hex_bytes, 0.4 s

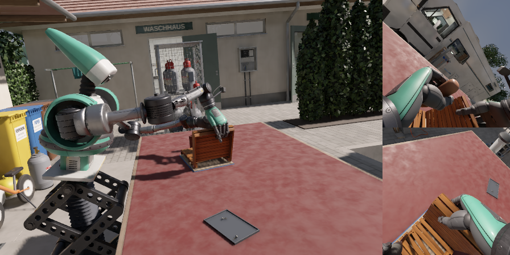R 107 319 1186, -2 92 39, 53 34 -78, 0, tips 25 43 125, 20 66 123, 4 50 126, -12 52 120, -28 103 103. L 108 282 1309, 37 -1 -93, -93 0 -37, 21, tips 15 -27 125, 21 -63 126, 4 -63 125, -13 -64 121, -27 -69 110. Base. Camera 481, -2 22 97, 100 9 0

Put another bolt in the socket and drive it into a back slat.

800800800800800800FFF8008008008008008008008008008007E27F5800800800800800800800800800F13800800800800800800800800800800800800800800800800800800
